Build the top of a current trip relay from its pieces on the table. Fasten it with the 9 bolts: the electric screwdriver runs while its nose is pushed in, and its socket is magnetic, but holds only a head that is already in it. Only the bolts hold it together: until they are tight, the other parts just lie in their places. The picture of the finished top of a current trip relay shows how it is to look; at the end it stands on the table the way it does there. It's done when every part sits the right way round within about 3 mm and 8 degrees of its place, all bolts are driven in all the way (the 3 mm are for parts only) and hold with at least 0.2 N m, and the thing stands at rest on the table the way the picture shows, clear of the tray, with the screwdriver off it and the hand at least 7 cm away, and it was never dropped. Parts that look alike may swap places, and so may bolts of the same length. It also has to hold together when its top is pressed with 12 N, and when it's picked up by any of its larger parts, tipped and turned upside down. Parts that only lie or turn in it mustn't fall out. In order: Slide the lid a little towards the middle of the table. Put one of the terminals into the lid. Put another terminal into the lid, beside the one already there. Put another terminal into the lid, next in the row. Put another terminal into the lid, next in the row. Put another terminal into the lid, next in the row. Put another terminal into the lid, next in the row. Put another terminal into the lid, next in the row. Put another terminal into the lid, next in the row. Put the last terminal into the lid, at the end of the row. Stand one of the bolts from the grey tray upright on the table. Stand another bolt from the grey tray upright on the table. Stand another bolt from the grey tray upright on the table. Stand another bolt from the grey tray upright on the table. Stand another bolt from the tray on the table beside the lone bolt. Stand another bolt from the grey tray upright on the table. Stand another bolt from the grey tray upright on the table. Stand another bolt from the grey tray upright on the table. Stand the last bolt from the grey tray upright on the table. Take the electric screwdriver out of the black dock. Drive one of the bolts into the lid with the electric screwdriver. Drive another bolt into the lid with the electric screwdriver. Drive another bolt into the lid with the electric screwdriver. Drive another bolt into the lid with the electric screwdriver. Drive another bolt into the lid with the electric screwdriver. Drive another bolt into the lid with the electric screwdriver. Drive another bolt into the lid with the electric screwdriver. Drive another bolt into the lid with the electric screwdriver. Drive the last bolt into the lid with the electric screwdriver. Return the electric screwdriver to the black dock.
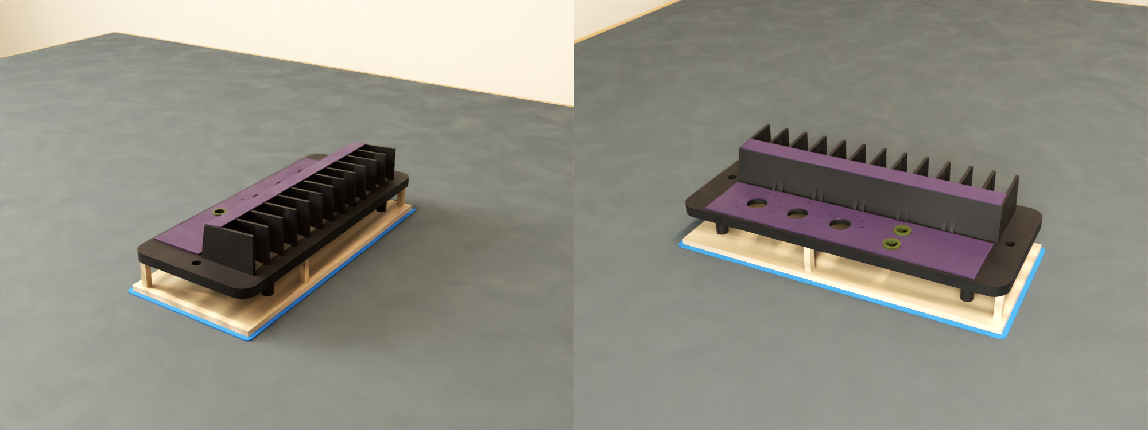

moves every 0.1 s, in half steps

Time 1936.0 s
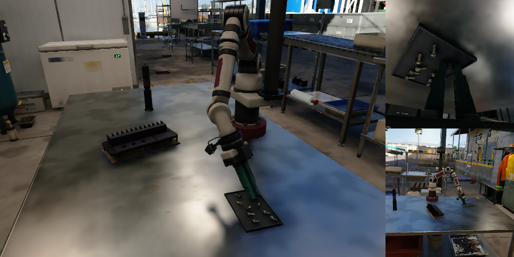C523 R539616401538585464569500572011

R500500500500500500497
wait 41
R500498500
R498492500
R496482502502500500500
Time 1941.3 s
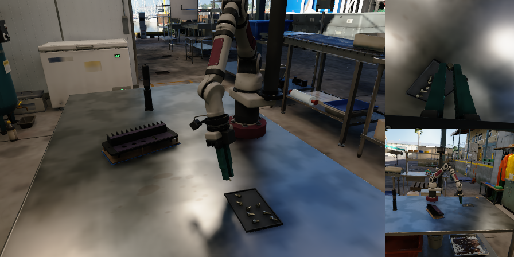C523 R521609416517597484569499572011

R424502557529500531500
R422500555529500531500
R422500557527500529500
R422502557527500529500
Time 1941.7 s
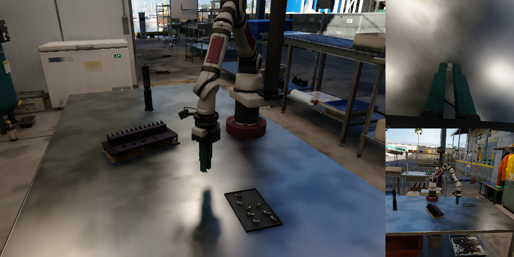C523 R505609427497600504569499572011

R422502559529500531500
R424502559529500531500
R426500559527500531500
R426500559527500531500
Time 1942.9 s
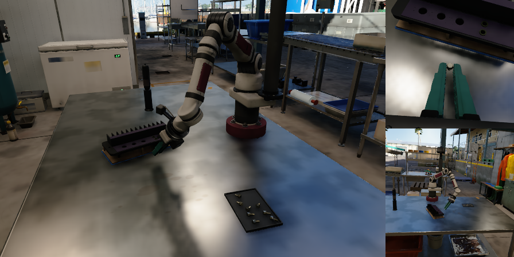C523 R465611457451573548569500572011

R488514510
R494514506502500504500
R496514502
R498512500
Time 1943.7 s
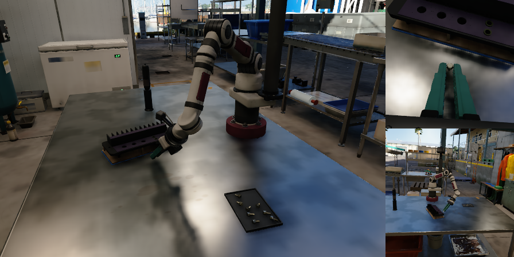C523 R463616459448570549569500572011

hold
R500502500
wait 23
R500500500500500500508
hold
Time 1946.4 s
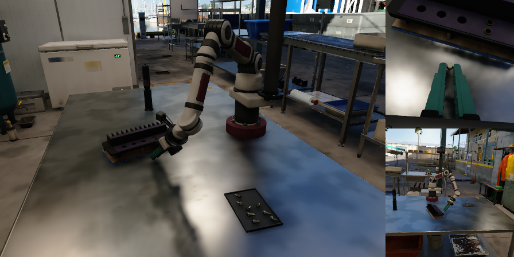C523 R463616459448570549569500572011

hold
hold
hold
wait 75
R500496498
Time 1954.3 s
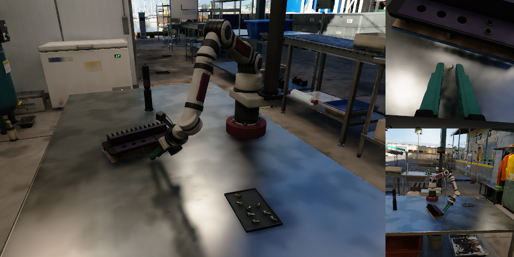C523 R463616459448570549569500572019

R502492496500500500503
R508482492
R516474487
R529474475498502500497
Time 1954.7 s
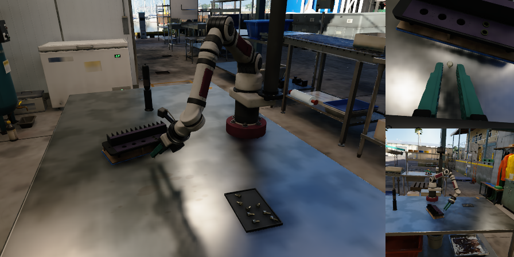C523 R466612456448570549569501572022

R543478462
R556484448496502502500
R566492437494504502500
R574496435492504500500
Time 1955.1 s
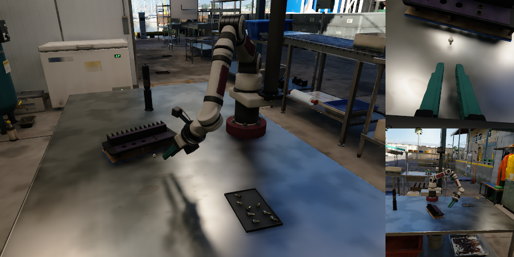C523 R479609445448571548571504571019

R578498437492504498500
R580498435492504496500
R579500433492502494503
R581500431492502492500
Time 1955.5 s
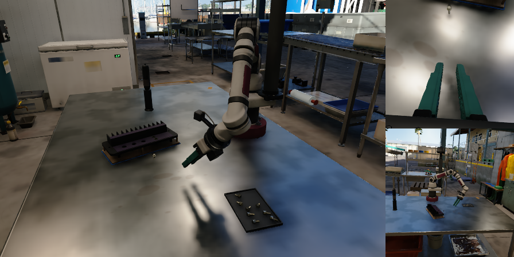C523 R494608432450574545572506569021

R583502429492502490497
R583502429492502488500
R581500431492500488500
R576500435491500486500
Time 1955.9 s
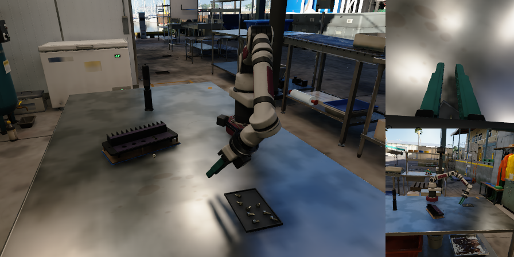C523 R513608416457580541573505568018

R568502441491500486500
R558502450494498488500
R548504458494498490500
R537508467496500492503
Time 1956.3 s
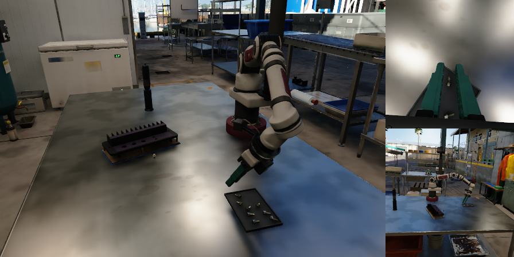C523 R525608406463585537573502569018

R527512475496500492500
R517518483
R510520490498498498497
R504518494
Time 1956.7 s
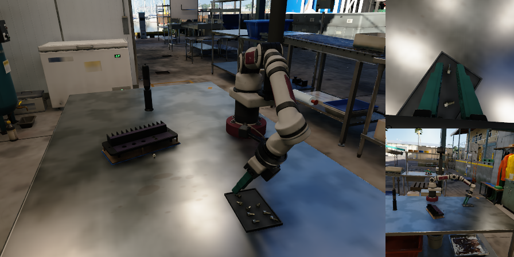C523 R529612403465586536572501569020

R502514498500500498500
R500510500
R498506498
R498504498
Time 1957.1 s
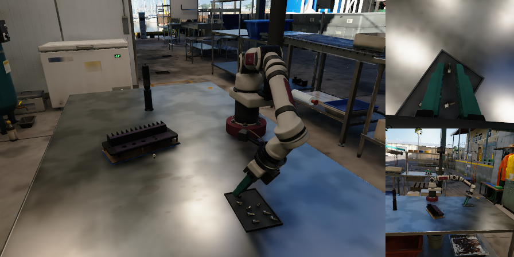C523 R529614402465587536573500569018

hold
R500500500500500500503
hold
hold
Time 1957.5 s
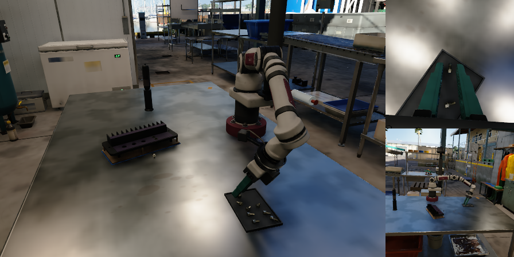C523 R528614402465587536573500569021

R500500500500500500497
hold
hold
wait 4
R500500500500500500503
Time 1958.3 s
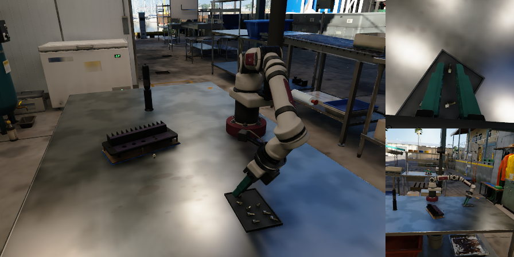C523 R528614402465587536573500569018

hold
hold
R500500500500500500497
hold
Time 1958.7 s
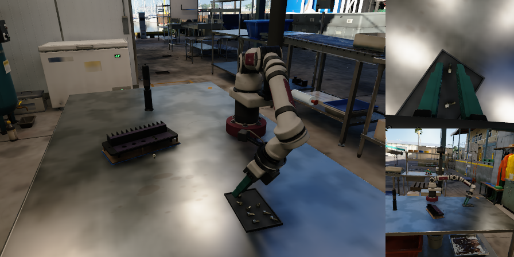C523 R528614402465587536573500569019

hold
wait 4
R500500500500500500503
hold
R500504500
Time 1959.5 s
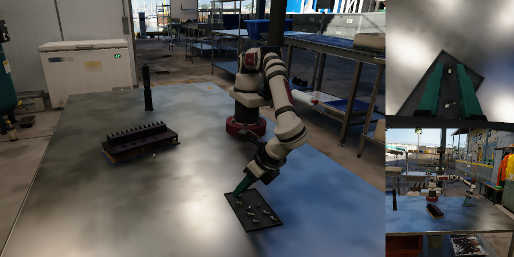C523 R528614402465587536573500569021

R500508500500500500497
R502510500
R502512502
R500510502
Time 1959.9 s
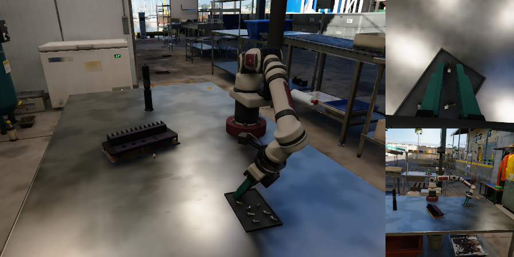C523 R529616403465587536573500569018

R500504500
hold
R500500500
R500500500500500500503
hold
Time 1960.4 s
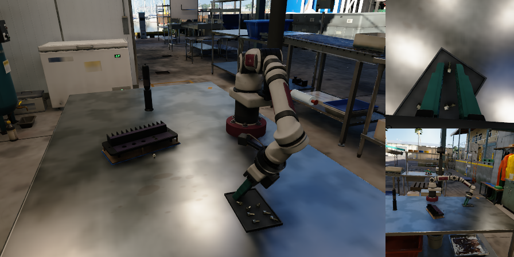C523 R529617402465587536573500569020

hold
R500500500500500500497
hold
hold
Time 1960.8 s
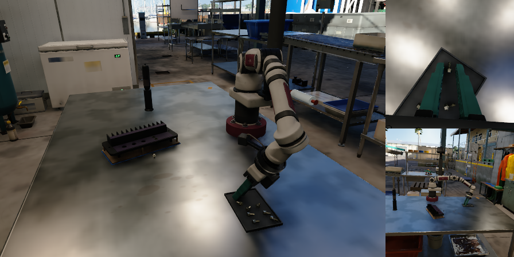C523 R529617402465587536573500569018

hold
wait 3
R500500500500500500503
hold
R500500500500500500497
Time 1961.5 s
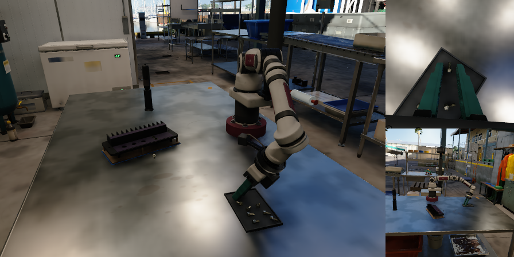C523 R529617402465587536573500569021

hold
hold
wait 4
R500500500500500500503
hold
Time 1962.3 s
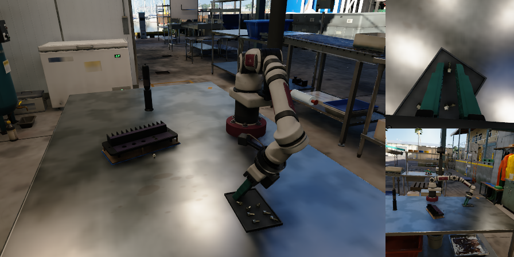C523 R529617402465587536573500569018

R500500500500500500497
R500500500500500500497
hold
R500500500500500500497
hold
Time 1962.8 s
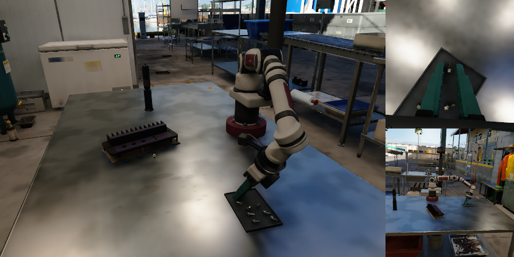C523 R529617402465587536573500569019

hold
R500500500500500500497
R500500500500500500497
R500500500500500500497
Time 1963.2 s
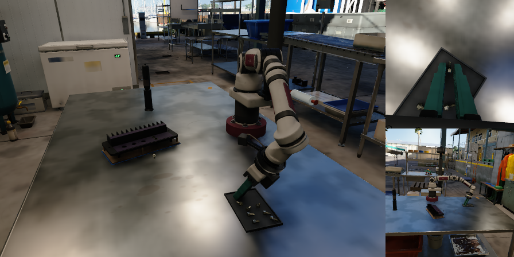C523 R529617402465587536573500569013

R500500500500500500497
hold
R500500500500500500497
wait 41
R500496500
R498490500
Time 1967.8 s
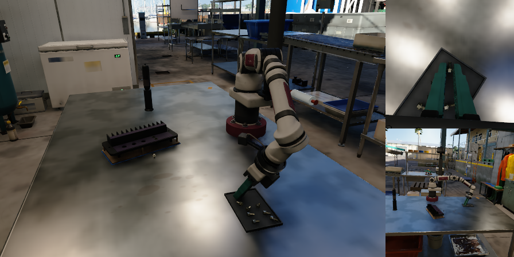C523 R529616402465587536573500569011

R496478504498500500500
R492468508496502500500
R481468519492506498500
R467474535488510498500
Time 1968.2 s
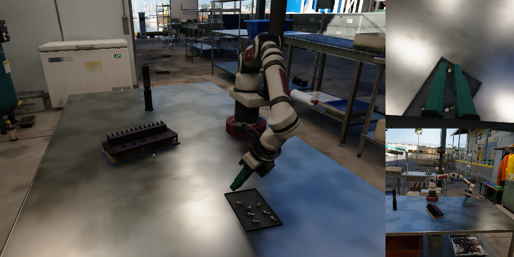C523 R525610406467589533574503567011

R456478552484514499500
R452482564480518497500
R447482572476520495500
R443480576474520495500
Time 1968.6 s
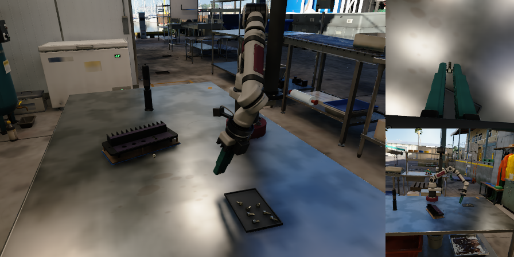C523 R515606420473594521582511555011

R439476576476520497500
R435472575476522497500
R435472575476522497500
R439472576476522497500
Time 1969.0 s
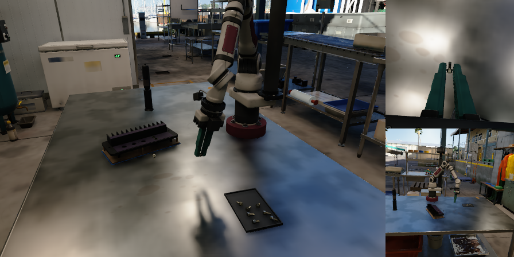C523 R501600436478597506590518539011

R439472576476520497500
R437472576476520497500
R437474576476520497500
R437476576476522497500
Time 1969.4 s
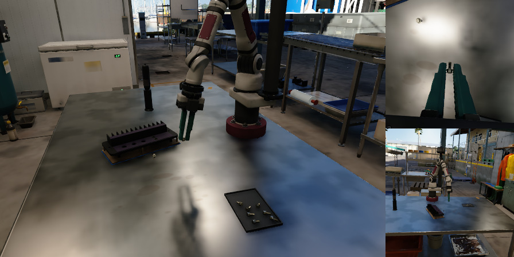C523 R490595450481598491595521524011

R435478579476522497500
R433478581476522497500
R433480581474522499500
R433486579474520499500
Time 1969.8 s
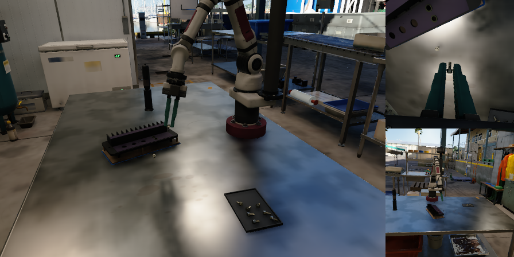C523 R476590467481595474598520504011

R433490581476520497500
R431490583476522497500
R431494585474522497500
R431502585474522497500
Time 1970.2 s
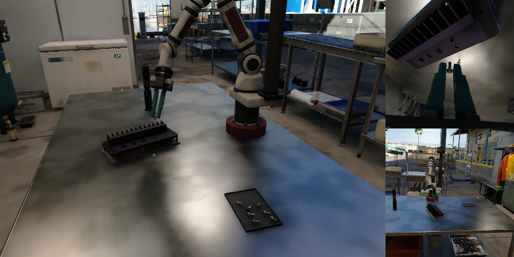C523 R460588487479588457597515483011

R433510581474522497500
R433518579474522499500
R433526577474522499500
R435532575476522497500
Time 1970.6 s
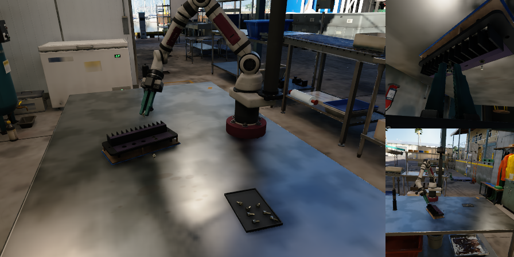C523 R447593503474578444594507465011

R441540568478520497500
R448546560480518499500
R458550548484514501500
R469552537488512500500
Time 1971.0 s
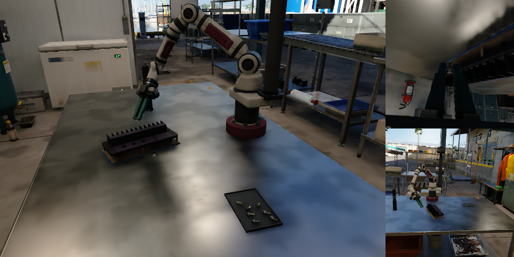C523 R438601514469571437590500456011

R479548523
R488542510498504502500
R496536504
R498530502500502500500
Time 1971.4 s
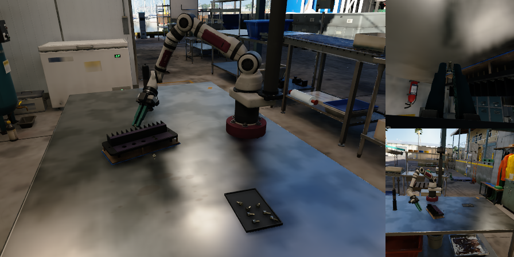C523 R435611517467569436588498453011

R498522502
R500516502
R500512502
R500512500
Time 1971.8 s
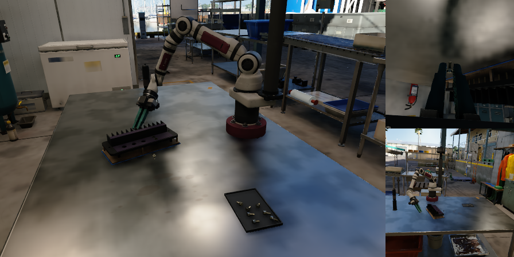C523 R435615517467569436588498452011

R500508500
R500504500
R498502500
R498502500
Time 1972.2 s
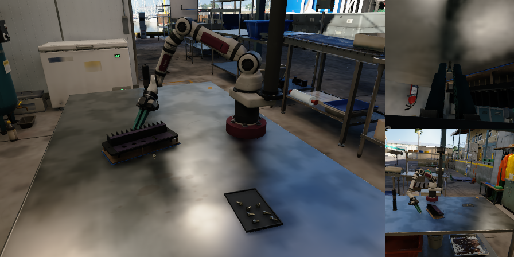C523 R435616517467569436588498452011

R500502500
hold
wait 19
R500500500500500500508
hold
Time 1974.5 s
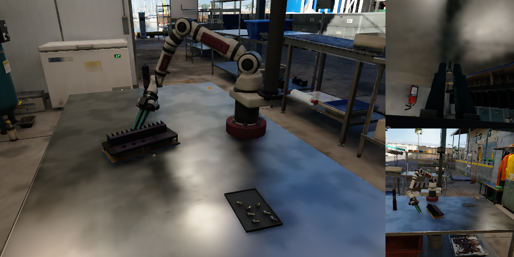C523 R435616517467569436588498452013

hold
hold
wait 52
R502494502
R504486506
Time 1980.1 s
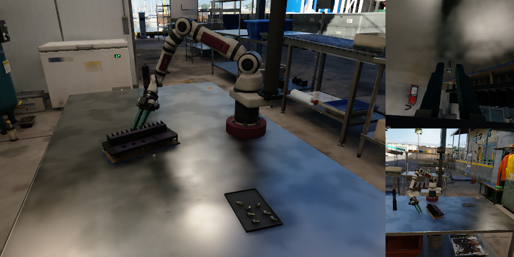C523 R435615518467569436588498452019

R506474508
R510462504500498500503
R514446495500494500500
R523438483500490500500
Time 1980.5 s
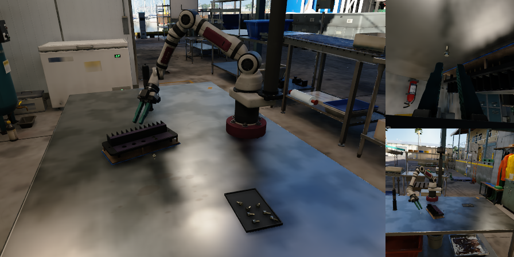C523 R438605518468569435589499454022

R535438463500484498497
R548444444500478498500
R559454430500474500500
R565466419500472500500
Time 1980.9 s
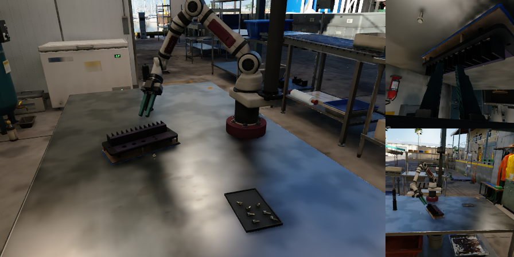C523 R449594506478570432595499468019

R567478411500470498500
R566486407500468498500
R564490407500468498500
R565494411498468498503
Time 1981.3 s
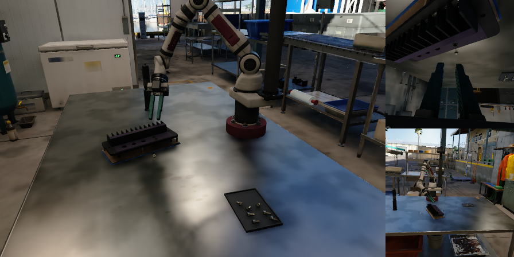C523 R460592489491571430599499487019

R567496413500468498500
R569496413500468500500
R569498415500470500497
R569502415500470498500
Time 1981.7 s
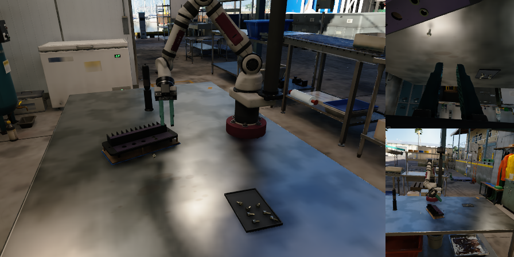C523 R475591471507572431600499509022

R571504413500470498500
R571508413500470500500
R569510413500470500500
R567512415500472500500
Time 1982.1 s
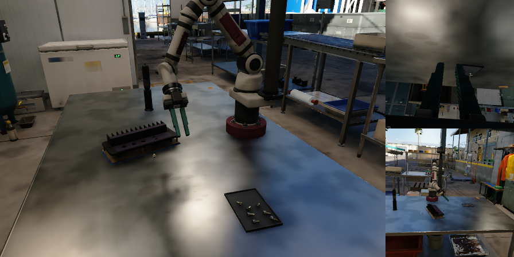C523 R491593450523573436594499533019

R567510417502472500500
R567510419502472500503
R567512421500472500500
R567514421500472500500
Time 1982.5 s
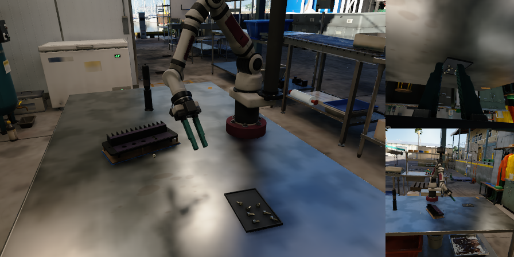C523 R505596433535574443586498551022

R567512419500472502497
R569514417500472502500
R567516417500474500500
R565516417500474500500
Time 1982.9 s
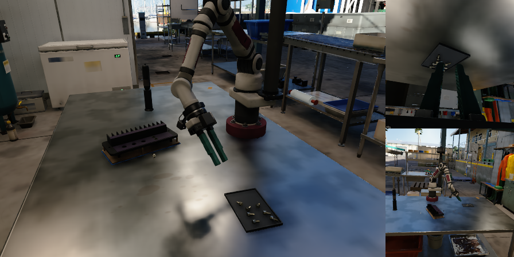C523 R519599416545576453574498568019

R563516418498474502500
R563518418498474502500
R563518418500474502500
R563518418500476502503
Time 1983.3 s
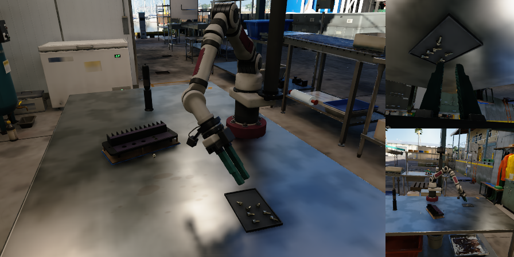C523 R532603398552577464559498581019

R559518424498478502500
R551518434498480502500
R542518446498484502497
R534520455498488502500
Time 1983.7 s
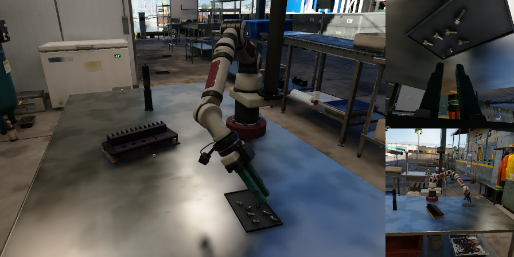C523 R542607385556578472546499589018

R525520465498492502497
R517520475498494500500
R511520486498496500500
R506520492
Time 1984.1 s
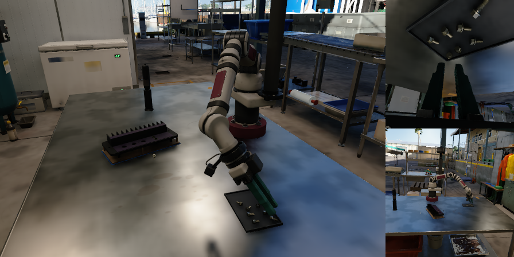C523 R545610381557578474542499591017

R502516496
R502512498
R502510498500500500500
R500508500
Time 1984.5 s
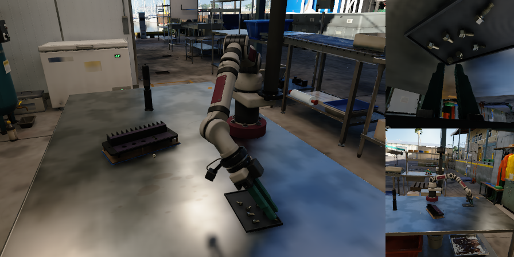C523 R546613380557578474542499591017

hold
hold
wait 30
R500504500
R500508500
